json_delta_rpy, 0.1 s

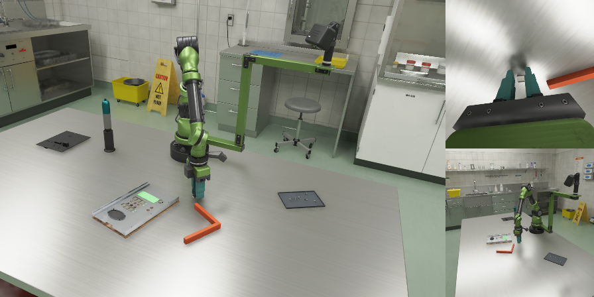R 277 177 20, -3 2 -100, 63 78 0, 24. Camera 1200 601 703, -84 -31 -44, -38 92 7

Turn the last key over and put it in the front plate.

{"arm": {"position": {"x": 2.5, "y": -2.6, "z": 3.2}, "rotation": {"roll": -3.4, "pitch": -4.5, "yaw": 0.2}, "grip": 0.32}}
